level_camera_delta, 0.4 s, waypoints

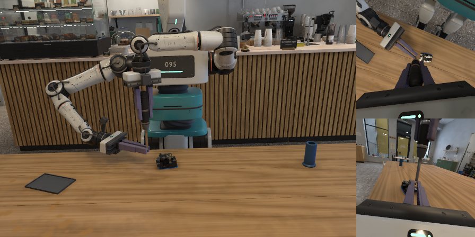R -147 482 1036, 93 9 -36, -36 0 -93, 9. L -136 338 1030, -1 100 0, 88 0 48, 31. Base. Camera 552, -1 33 95, 100 4 0

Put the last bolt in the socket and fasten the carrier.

R472501507504500509540 L504483500500500500490 B500500500
